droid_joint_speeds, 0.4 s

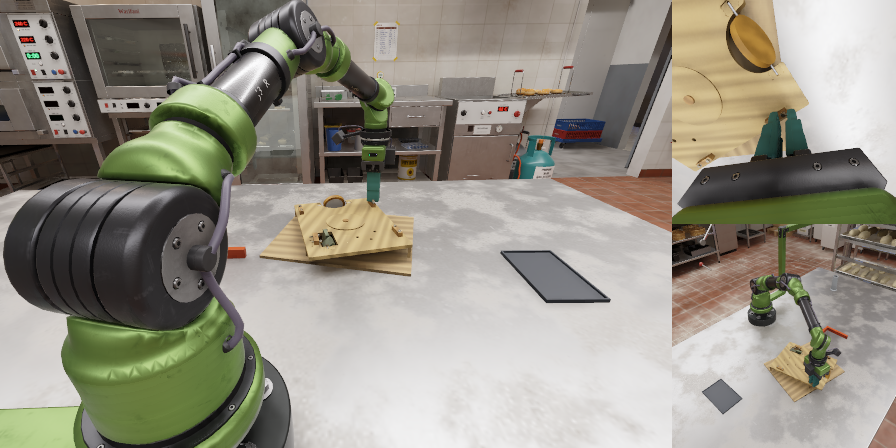R joints 14 60 -21 52 -5 84 47, 530 -232 57, 0 0 -100, 97 -22 0, 11. Camera -174 -122 314, 90 -2 -43, -3 -100 -1

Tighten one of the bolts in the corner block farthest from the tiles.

[0.10, -0.01, 0.22, -0.04, -0.18, -0.02, -0.94, 0.88]
